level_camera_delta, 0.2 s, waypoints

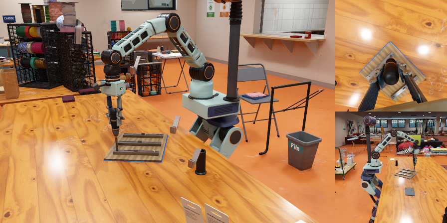R -242 444 1243, -1 100 0, -82 -1 58, 35. Base. Camera 620, -1 31 95, 100 2 0

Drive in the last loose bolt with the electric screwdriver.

R500506501500500500490 B500500500
